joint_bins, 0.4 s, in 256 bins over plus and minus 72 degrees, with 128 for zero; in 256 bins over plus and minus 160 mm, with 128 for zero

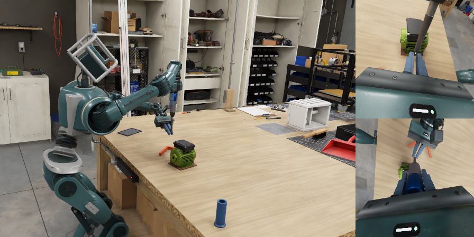R joints 118 11 -98 63 -64 100 -73, 518 -46 328, 0 0 -100, 81 58 0, 35. L joints 74 31 -83 83 -51 44 -63, 517 -32 143, 0 -89 -47, -100 0 0, 8. Torso joints 319. Base. Camera -415 -1737 795, 48 83 -28, 87 -48 6

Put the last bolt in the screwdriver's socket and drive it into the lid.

129 129 129 126 128 131 124 0 127 133 129 130 129 132 126 20 128 128 128 128
